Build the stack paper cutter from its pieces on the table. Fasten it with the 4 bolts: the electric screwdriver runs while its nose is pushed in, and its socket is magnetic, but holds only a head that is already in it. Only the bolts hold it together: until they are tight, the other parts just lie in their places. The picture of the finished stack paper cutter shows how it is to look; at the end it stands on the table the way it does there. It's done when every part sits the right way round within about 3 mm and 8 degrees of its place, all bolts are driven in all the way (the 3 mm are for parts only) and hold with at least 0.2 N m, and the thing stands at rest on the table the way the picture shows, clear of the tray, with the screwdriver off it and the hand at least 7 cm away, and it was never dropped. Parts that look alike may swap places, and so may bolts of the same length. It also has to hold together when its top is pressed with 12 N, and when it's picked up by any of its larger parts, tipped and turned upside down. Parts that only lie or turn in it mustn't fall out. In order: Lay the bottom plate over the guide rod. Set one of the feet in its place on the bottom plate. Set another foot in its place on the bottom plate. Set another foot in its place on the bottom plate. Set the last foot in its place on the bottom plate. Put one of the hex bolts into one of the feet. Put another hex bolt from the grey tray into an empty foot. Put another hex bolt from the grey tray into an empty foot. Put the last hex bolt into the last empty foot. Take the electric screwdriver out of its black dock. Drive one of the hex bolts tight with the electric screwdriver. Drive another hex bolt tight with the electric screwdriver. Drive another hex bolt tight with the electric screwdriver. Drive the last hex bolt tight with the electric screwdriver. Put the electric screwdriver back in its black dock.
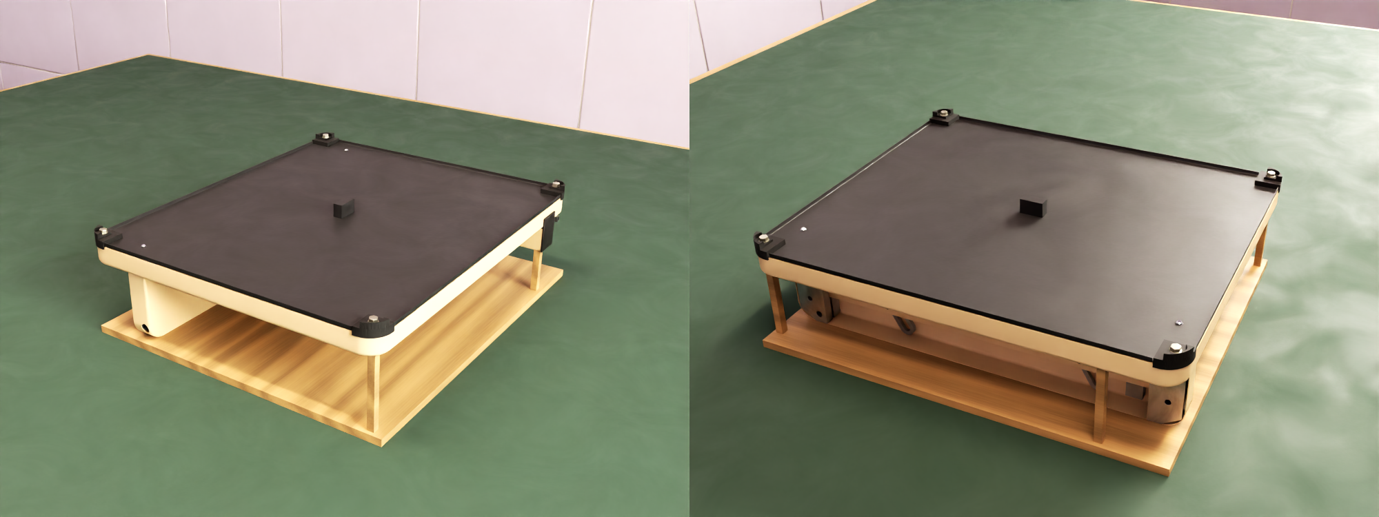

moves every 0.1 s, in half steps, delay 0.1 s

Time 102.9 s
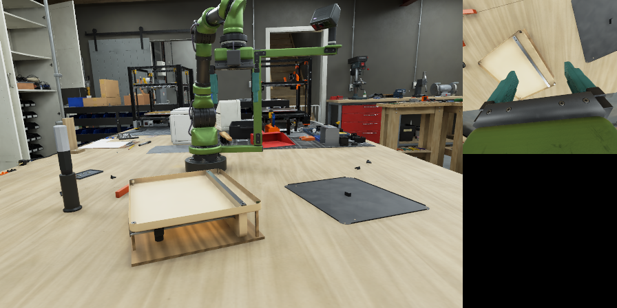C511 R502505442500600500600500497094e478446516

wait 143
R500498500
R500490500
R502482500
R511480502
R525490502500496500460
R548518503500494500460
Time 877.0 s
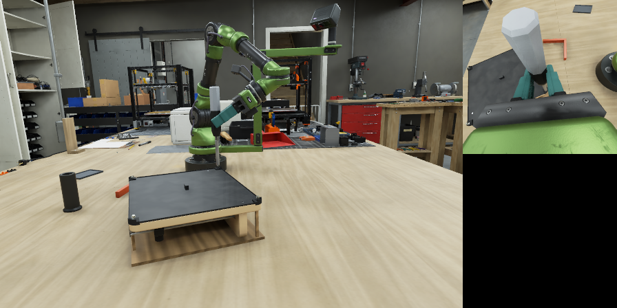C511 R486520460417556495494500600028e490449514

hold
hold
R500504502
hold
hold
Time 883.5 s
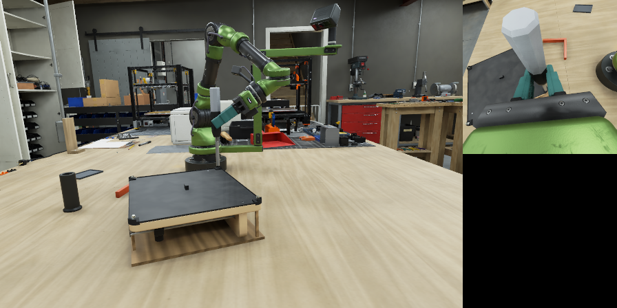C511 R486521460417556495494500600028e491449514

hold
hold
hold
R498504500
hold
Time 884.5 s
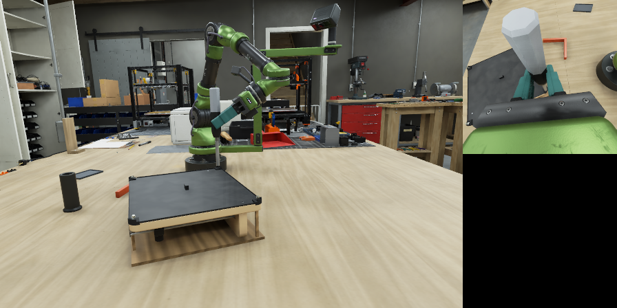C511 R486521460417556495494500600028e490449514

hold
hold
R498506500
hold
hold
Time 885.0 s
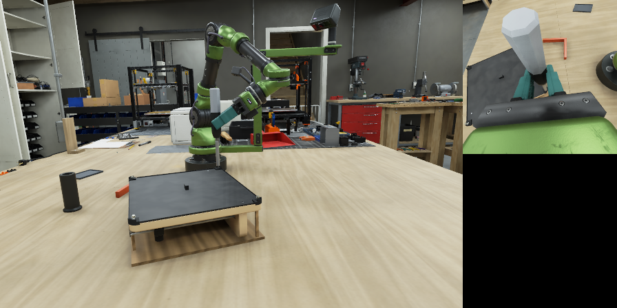C511 R486521460417556495495500600028e491449514

hold
R500506500
R498506500
hold
hold
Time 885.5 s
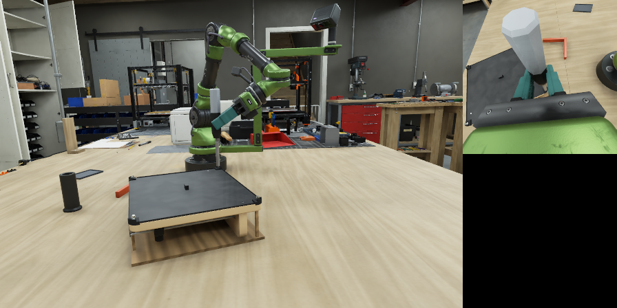C511 R486522460417556495495500600028e491449514

hold
R498506500
hold
hold
hold
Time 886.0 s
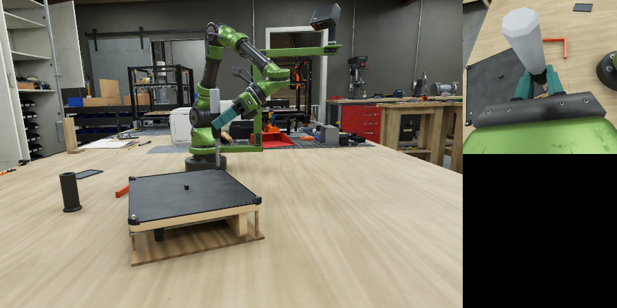C511 R486522460417556495495500600028e491449514

R498506502
hold
hold
hold
R498506500
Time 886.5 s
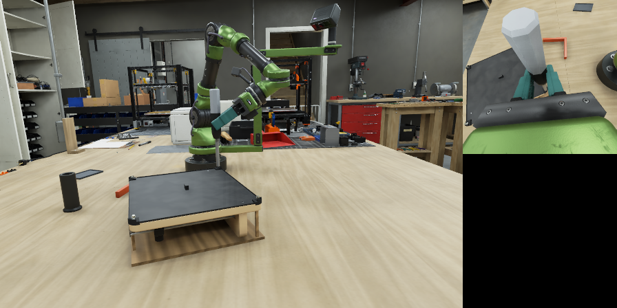C511 R486522460417556495494500600028e491449514

hold
hold
R498506500
hold
hold
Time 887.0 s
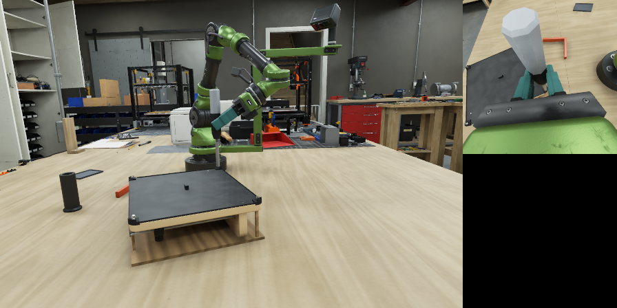C511 R486522460417556495494500600028e491449513

R498506500
hold
R500506502
hold
hold
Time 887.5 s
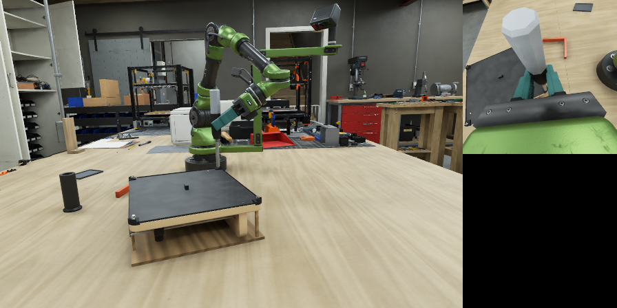C511 R486522460417555495495500600028e491450513

R498506500
hold
R498506500
R498506500
hold
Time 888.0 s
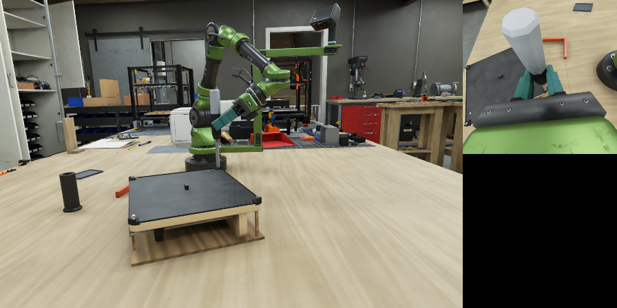C511 R486522460417556495494500600028e491450513

hold
R498506500
R498508500
hold
hold
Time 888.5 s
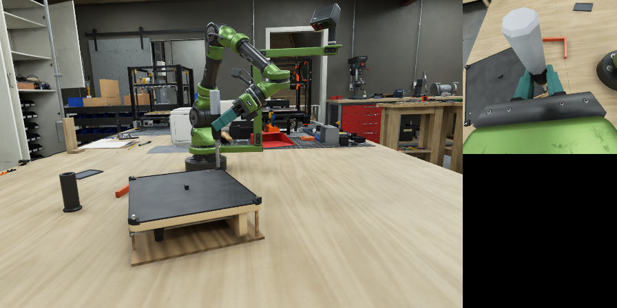C511 R486523460417556496494500600028e491450513

hold
hold
hold
hold
R498506500
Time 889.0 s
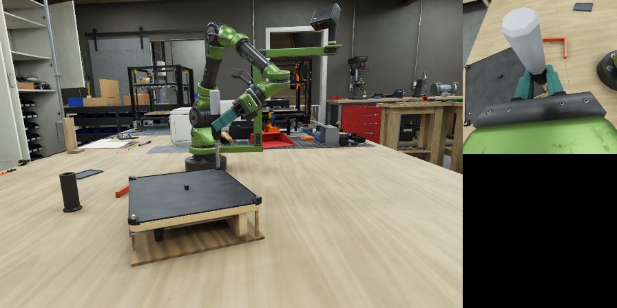C511 R486523460417556495495500600028e491450513

hold
R498506500
hold
hold
hold
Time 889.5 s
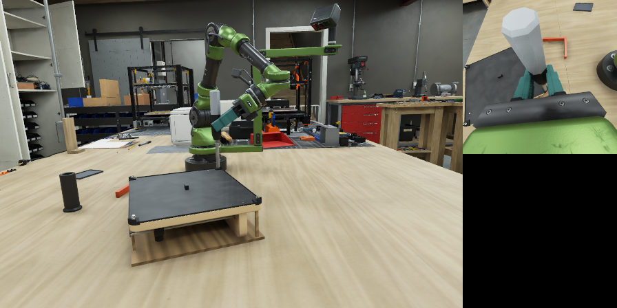C511 R486523460417556496494500600028e491450513

hold
hold
hold
hold
hold
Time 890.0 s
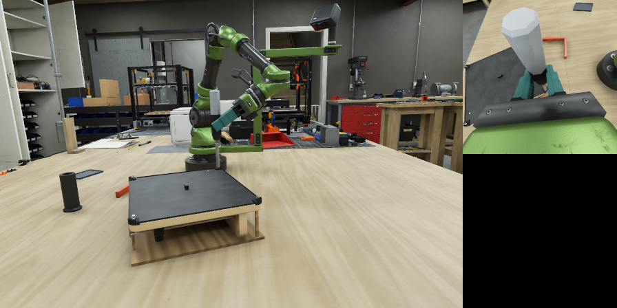C511 R486523460417556496495500600028e491450513

hold
hold
hold
hold
hold
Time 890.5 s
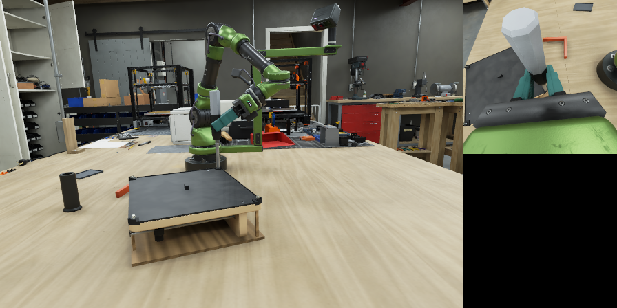C511 R486523460417556496495500600028e491450513

hold
hold
hold
hold
hold
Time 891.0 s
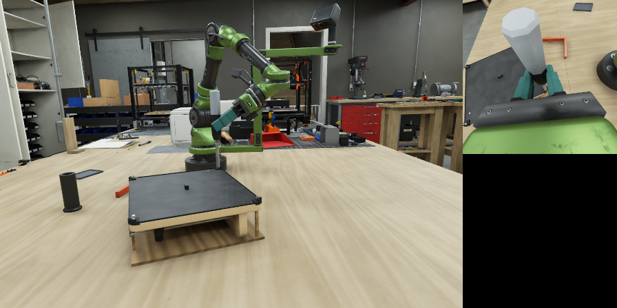C511 R486523460417556496495500600028e491450513

hold
hold
hold
hold
hold
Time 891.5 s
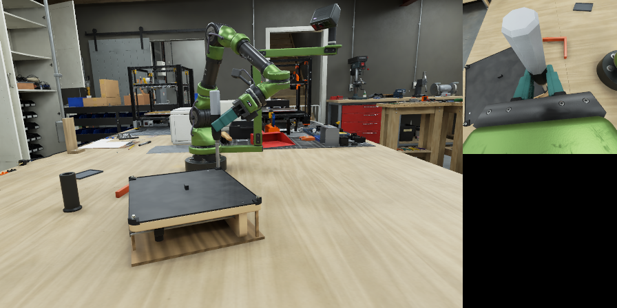C511 R486523460417556496495500600028e491450513

hold
hold
hold
hold
hold
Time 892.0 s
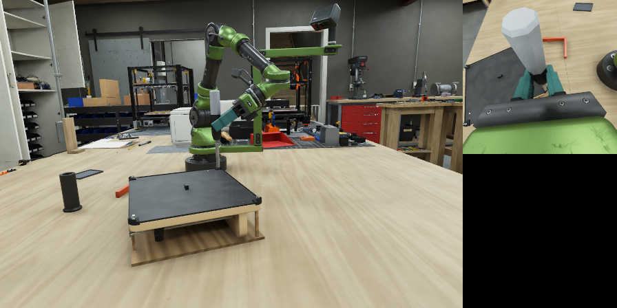C511 R486523460417556496495500600028e491450513

hold
hold
hold
hold
hold
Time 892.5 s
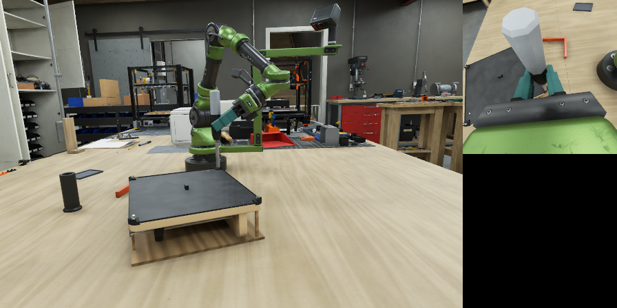C511 R486523460417556496495500600028e491450513

hold
hold
hold
hold
hold
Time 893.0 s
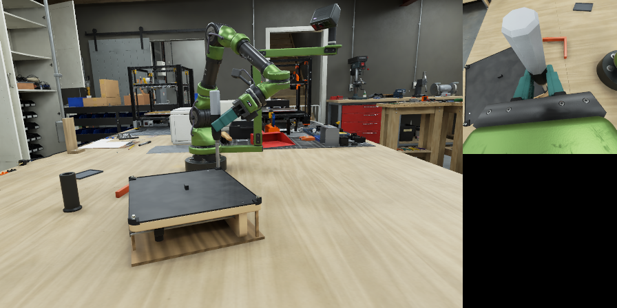C511 R486523460417556496495500600028e491450513

hold
hold
hold
hold
hold
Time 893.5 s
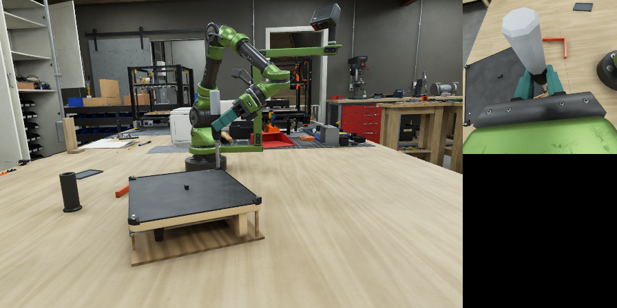C511 R486523460417556496495500600028e491450513

hold
hold
hold
hold
hold
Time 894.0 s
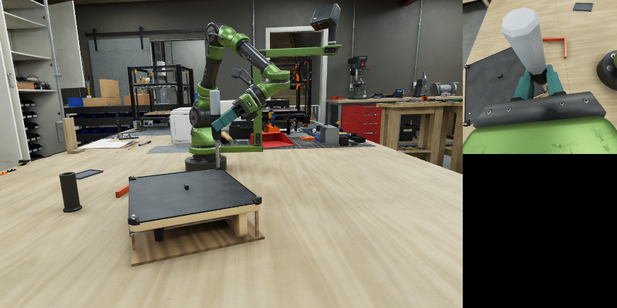C511 R486523460417556496495500600028e491450513

hold
hold
hold
hold
hold
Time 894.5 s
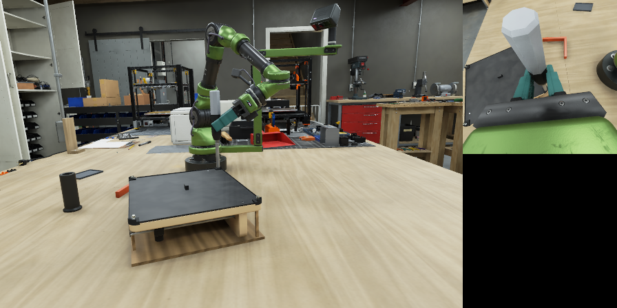C511 R486523460417556496495500600028e491450513

hold
hold
hold
hold
hold
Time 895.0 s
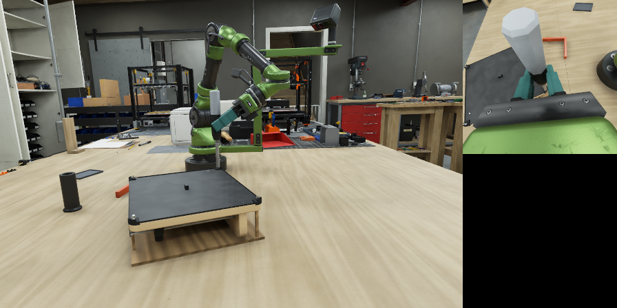C511 R486523460417556496495500600028e491450513

hold
hold
hold
hold
hold
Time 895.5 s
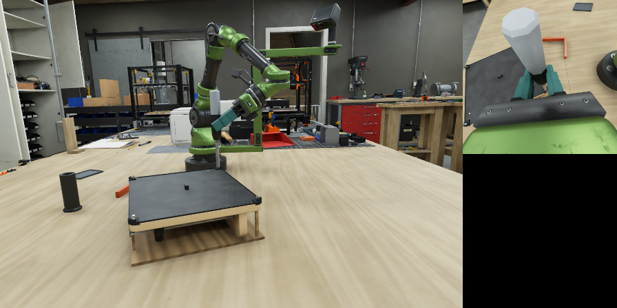C511 R486523460417556496495500600028e491450513

hold
hold
hold
hold
hold
